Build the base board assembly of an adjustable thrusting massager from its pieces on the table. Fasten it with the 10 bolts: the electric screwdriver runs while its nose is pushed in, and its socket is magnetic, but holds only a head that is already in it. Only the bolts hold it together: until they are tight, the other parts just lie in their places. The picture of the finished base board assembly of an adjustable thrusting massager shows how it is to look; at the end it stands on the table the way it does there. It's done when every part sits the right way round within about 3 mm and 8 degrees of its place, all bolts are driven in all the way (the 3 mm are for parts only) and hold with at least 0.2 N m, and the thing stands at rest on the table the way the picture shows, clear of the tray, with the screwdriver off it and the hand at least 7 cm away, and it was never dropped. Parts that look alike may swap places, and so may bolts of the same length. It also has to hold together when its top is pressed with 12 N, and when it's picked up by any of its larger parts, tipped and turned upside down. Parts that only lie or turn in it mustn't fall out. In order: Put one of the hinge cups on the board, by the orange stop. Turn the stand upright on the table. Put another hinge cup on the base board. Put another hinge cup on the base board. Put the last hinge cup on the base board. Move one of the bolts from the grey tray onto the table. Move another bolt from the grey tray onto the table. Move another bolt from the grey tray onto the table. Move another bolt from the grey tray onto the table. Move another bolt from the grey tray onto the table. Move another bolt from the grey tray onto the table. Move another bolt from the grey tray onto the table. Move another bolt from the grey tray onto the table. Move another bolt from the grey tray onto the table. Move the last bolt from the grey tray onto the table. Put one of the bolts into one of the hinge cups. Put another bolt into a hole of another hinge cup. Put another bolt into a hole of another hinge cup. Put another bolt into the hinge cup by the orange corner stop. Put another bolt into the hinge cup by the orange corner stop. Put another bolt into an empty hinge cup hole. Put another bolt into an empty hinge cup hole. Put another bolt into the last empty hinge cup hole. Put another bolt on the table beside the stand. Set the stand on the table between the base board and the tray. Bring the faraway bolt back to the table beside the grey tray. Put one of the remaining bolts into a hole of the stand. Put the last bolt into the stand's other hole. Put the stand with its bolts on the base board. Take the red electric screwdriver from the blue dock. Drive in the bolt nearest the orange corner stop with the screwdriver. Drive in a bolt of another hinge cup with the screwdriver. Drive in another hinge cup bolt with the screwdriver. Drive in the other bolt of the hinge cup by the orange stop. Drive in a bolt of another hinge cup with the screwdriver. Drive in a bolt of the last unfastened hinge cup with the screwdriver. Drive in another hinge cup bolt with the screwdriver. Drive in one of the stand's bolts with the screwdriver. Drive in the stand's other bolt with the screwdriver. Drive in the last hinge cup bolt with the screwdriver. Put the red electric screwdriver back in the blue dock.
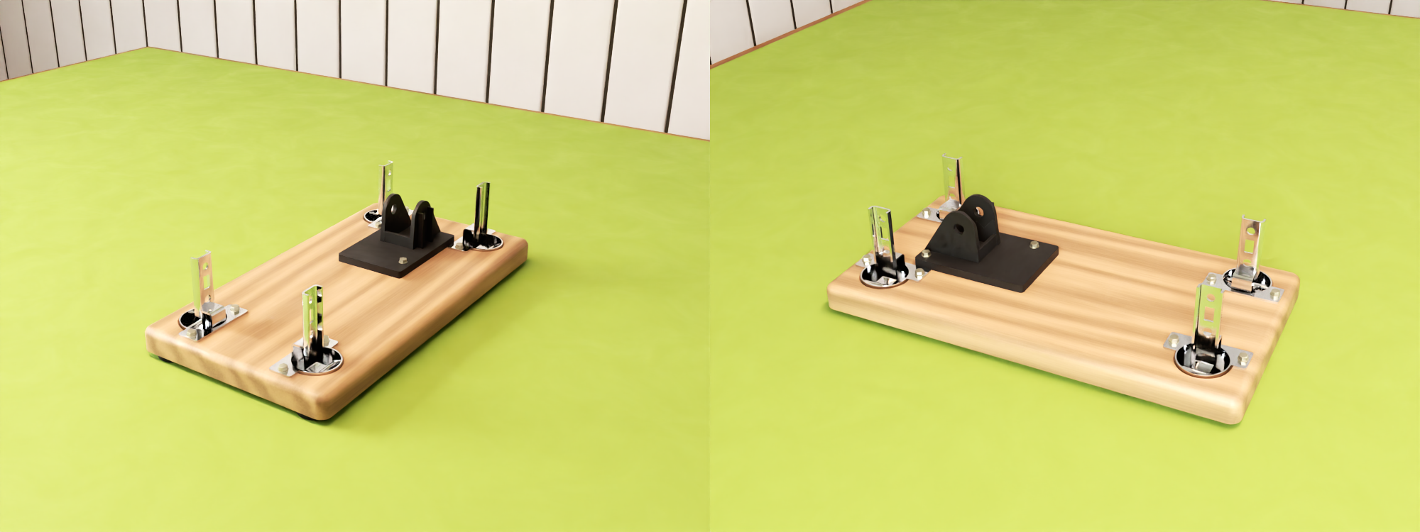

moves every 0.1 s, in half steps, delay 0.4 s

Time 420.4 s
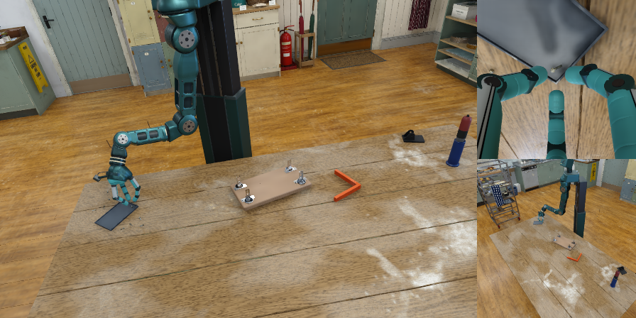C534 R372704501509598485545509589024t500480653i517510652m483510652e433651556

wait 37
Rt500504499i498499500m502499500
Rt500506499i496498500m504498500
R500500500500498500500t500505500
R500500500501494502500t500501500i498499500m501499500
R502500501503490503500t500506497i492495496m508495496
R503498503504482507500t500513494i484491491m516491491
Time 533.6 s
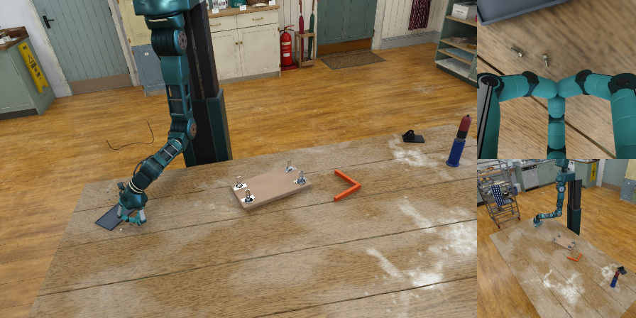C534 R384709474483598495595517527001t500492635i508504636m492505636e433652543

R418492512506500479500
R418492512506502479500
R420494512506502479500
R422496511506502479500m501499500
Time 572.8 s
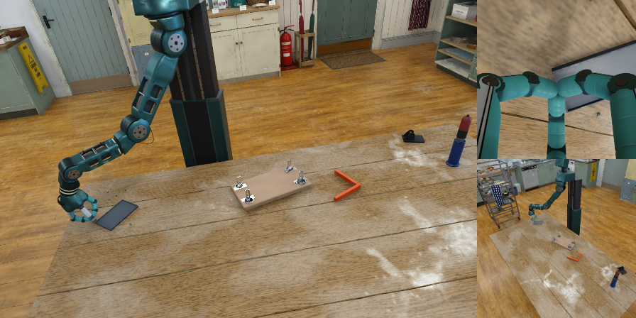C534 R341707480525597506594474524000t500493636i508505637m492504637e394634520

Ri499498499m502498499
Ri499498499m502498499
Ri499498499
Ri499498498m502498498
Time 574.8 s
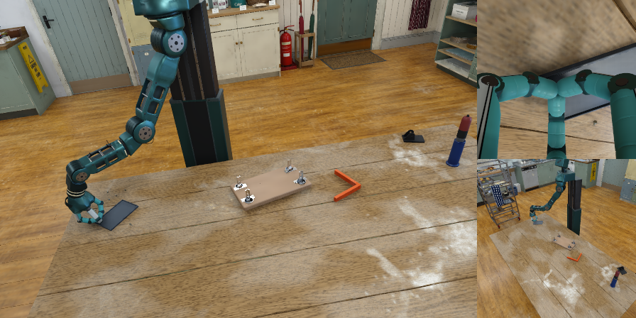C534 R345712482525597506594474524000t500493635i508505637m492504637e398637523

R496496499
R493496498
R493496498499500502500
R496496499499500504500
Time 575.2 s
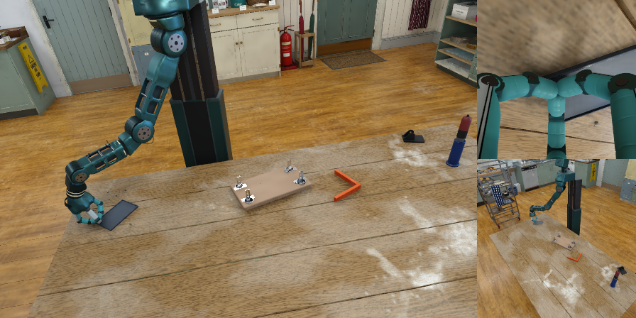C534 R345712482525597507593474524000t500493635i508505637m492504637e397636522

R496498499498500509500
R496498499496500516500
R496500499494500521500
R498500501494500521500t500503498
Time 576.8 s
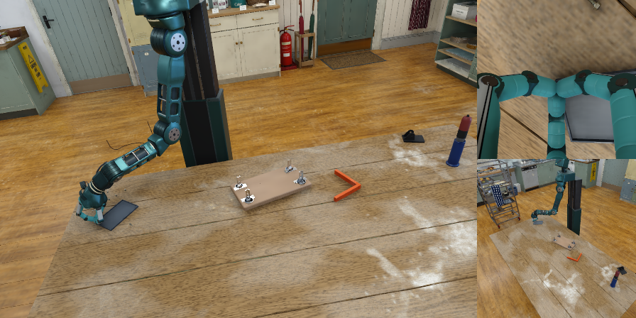C534 R341711481470595492592531524000t500491637i507504636m493504636e419649536

R498504501508500470500
R498504501510500470500
R498504501508500470500
R498504501508500470500
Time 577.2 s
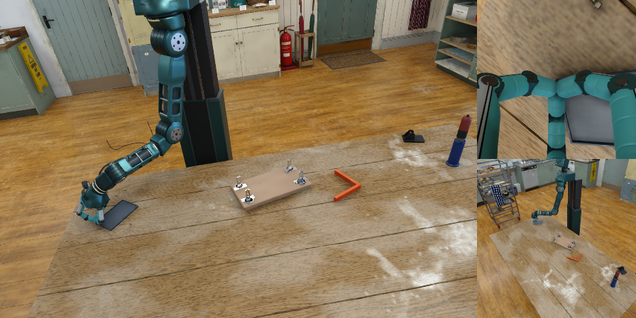C534 R341711481470595492592531524000t500491637i507504636m493504636e420649537

R500504500508500470500
R500504500507500475500
R500500500504500484500
R502498501502500493500
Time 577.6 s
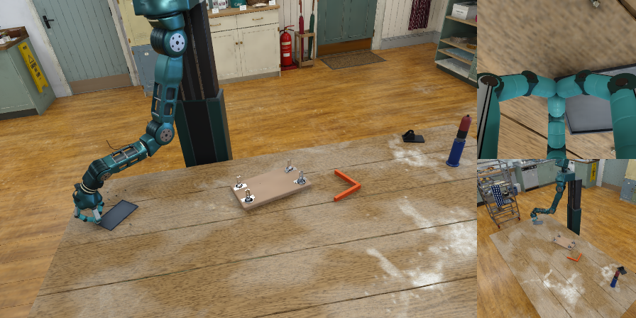C534 R341711481491600498596509525000t500491636i507504636m493504636e413646532

R502494501
R502488499
R499488496
R498490492
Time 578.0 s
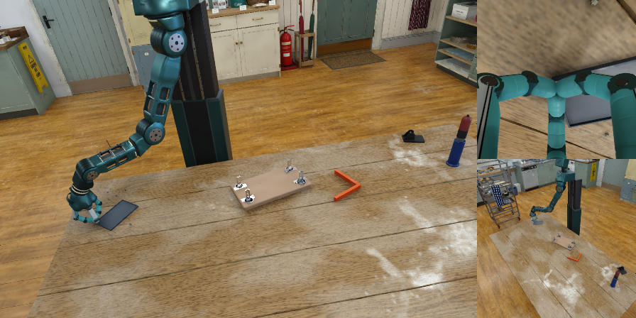C534 R342711481506600501597493525000t500491636i508504636m493504636e405642527

R494492487
R493496483
R497498489
hold
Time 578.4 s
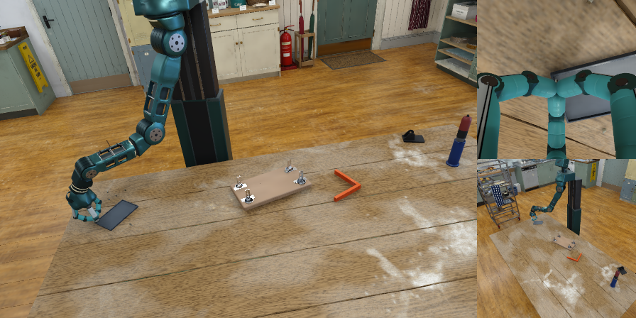C534 R342709481507600502597493525000t500491636i508504636m493504636e405642527

R500500500
hold
hold
hold
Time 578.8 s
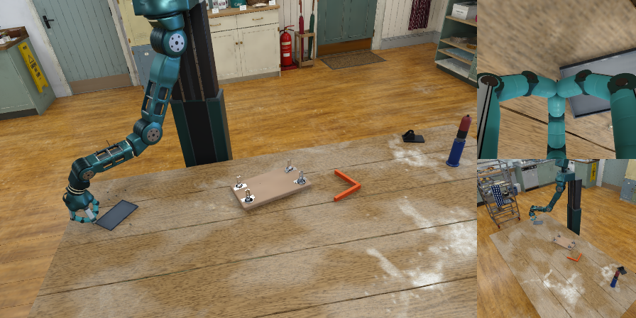C534 R341708478507600502597493525000t500491636i508504636m493504636e404641525

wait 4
R500498500t500503498i496498497m504498497
R502496499i496498498m503498498
R506492500i497498498
R520488504500494500500t500502499
R538486507500490500500
R557486510502484499500m502499498
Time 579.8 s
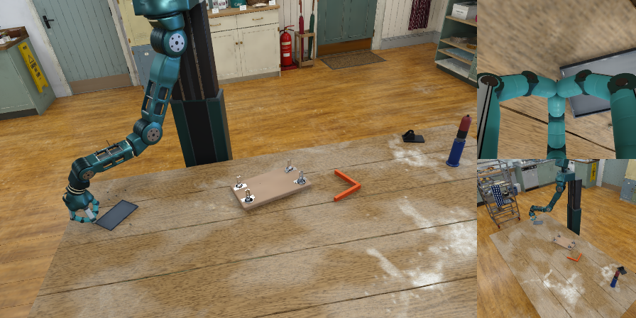C534 R341708478507600502597493525000t500491636i508504636m493504636e404641525

R570484510502480499500
R573484513499480498500
R574484515499478498500m502499499
R576484515501478498500
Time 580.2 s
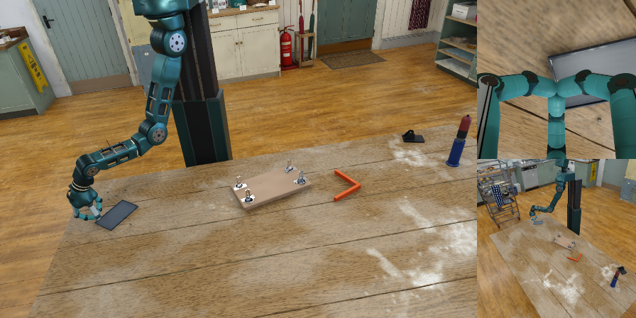C534 R347705479506600502595493530000t500491636i507504637m493504636e407643527

R577484512501478498500
R576486510501478496500
R576486510501478496500
R574486511501478498500
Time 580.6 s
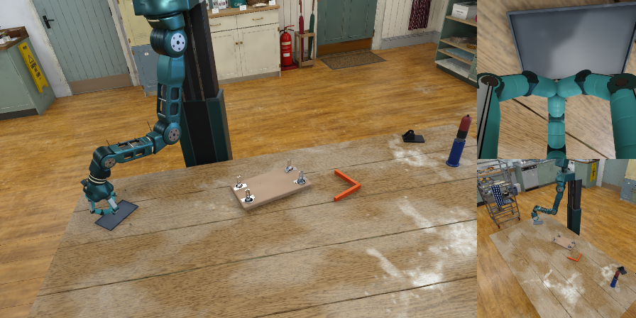C534 R363701482506600503589493545000t500491636i507504637m493504636e419649535

R573486513499480498500
R575486513499480496500
R576486510501478496500
R576488510501478498500i498499498
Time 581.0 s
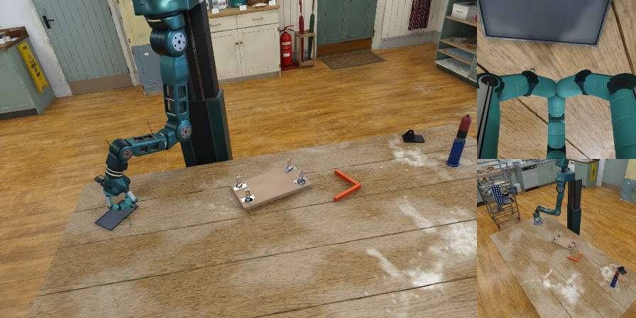C534 R380698485507600505580492559000t500491636i507504637m493504636e428651543

R575488513501478498500
R575488513501478496500
R577490512501480496500
R577490512499480496500
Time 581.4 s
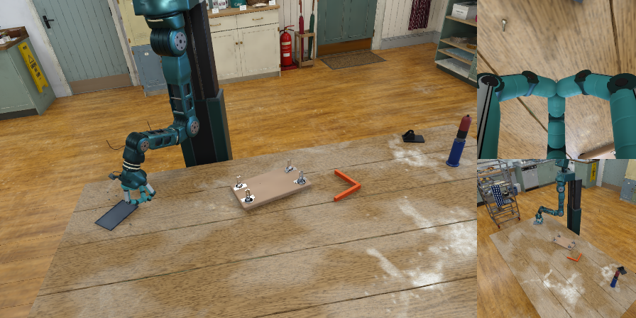C534 R396695487507600506569491571000t500492636i507504637m493504636e435652551

R576490510499478496500
R578492510501478496500
R578492510501478496500
R577494512501478496500
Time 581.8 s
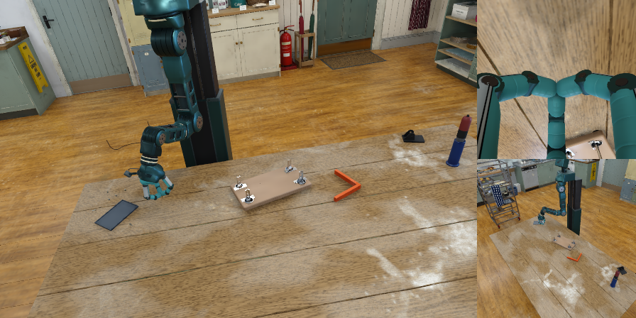C534 R413692490507599508557490582000t500492636i508504636m493504636e438652559

R575496513501478496500
R575496513501478496500
R575494513499480496500
R576494510499480496500
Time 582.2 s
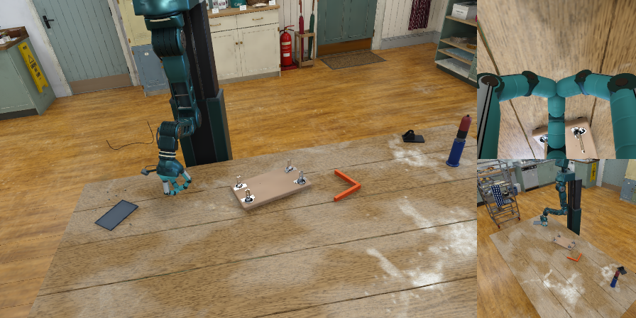C534 R430690492508599509542489590000t500492636i508504636m493504636e437652565

R578496510501478496500
R577496512501478496500
R577498514501478496500
R578500516501478496500
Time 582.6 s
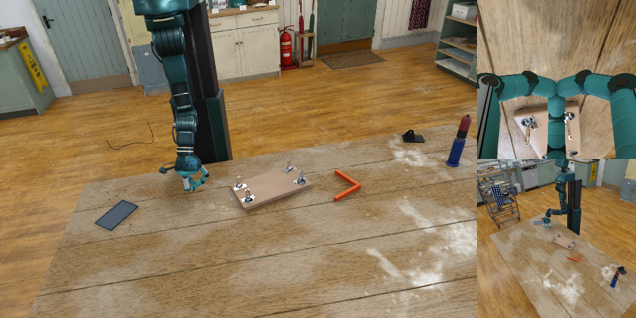C534 R447689495508599510527489596000t500492636i508504636m493504636e434651568

R577502514500478494500
R578502510500478494500
R576502508501478496500
R576500510501478496500
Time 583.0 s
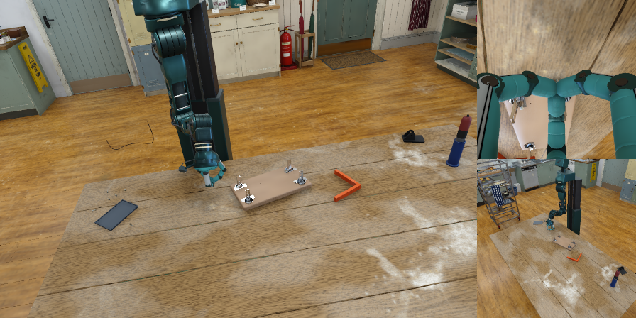C534 R464689498508599511510488599000t500492636i508504636m493504636e431652564

R577500512501478496500
R577502514501480496500
R577504514500480494500
R577504512500478494500
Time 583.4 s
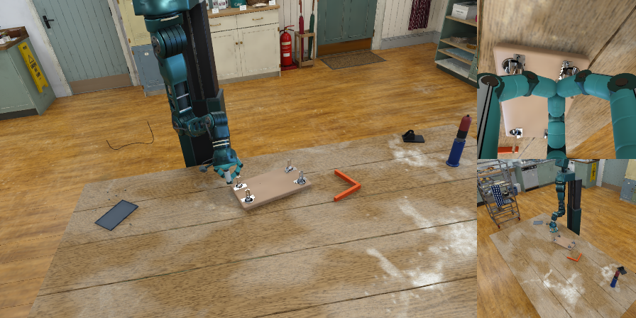C534 R481689501509599513493488599000t500492636i508504636m493504636e432652558

R576502510501478496500
R576502510501478496500
R579504512501478496500
R577506512498480494500
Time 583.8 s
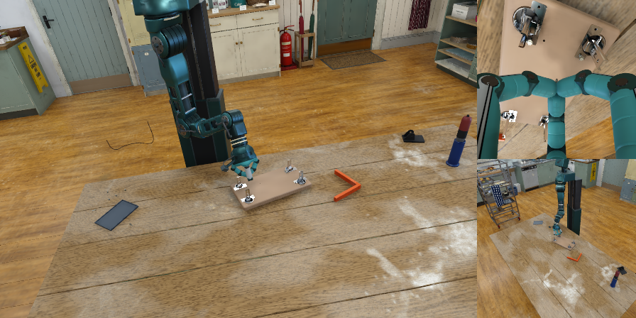C534 R498690504509599514476488596000t500492636i508504636m493504636e438652552

R575506513498480494500
R577506514500478494500
R577506514500478494500
R572506511499480496500
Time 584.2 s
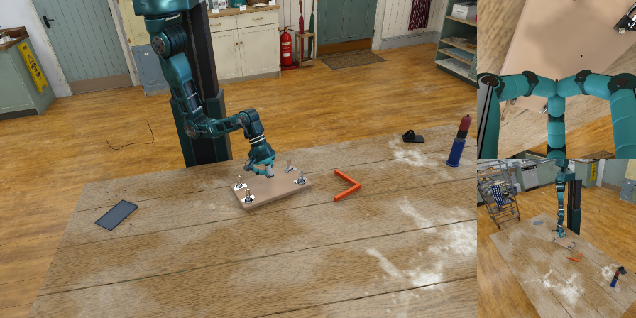C534 R515691506509598516460489591000t500492636i508504636m493504636e447651546

R564506512499482496500
R548506508501488496500
R531510505501492496500
R515520502
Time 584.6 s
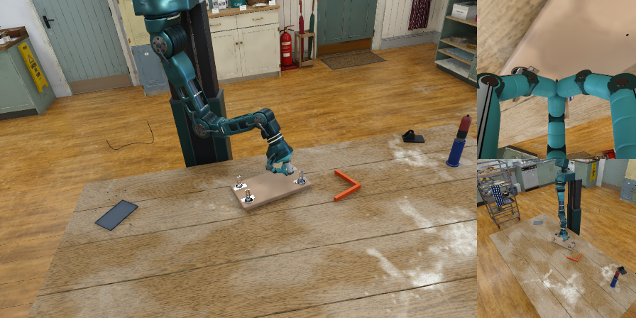C534 R532692510510598517446491584000t500492636i508504636m493504636e457649543

R504530501499498498500
R500540500
R499540498
R501528498
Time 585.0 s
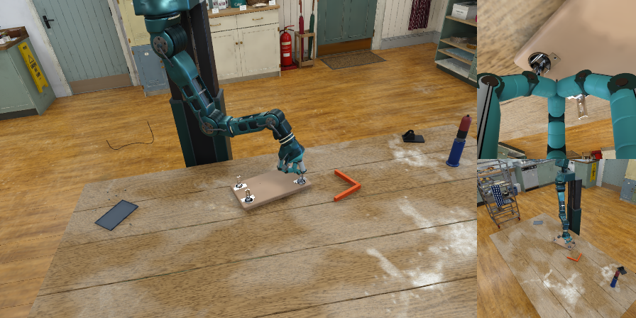C534 R541694511510598518438492578000t500492636i508504636m493504636e465647541

R501514498
R500504500
hold
hold
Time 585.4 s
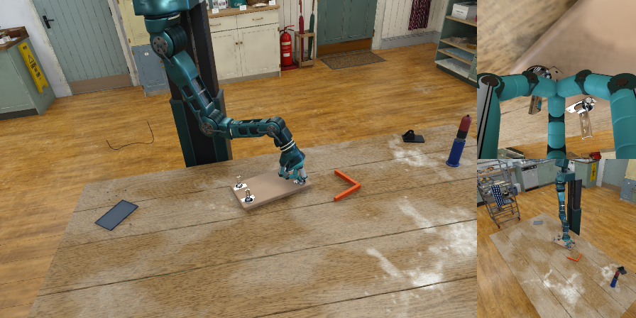C534 R542702511510598518438492578000t500492636i508504636m493504636e464647541

hold
hold
hold
hold
hold
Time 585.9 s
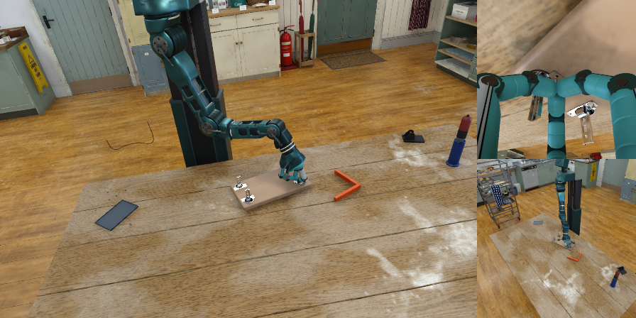C534 R542703511511598518438492578000t500492636i508504636m493504636e464647541

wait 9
R500502500
R499502498
R499504498
R499504498
R499506498
R500504500
R501504502
hold
